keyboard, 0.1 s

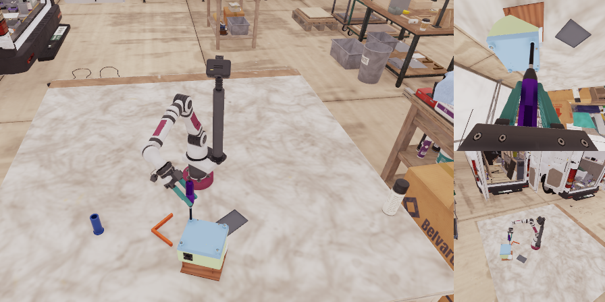R -105 968 898, 64 71 -29, 42 -1 91, 30. Camera 1292, 2 63 78, 100 -3 0

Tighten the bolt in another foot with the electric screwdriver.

> x30
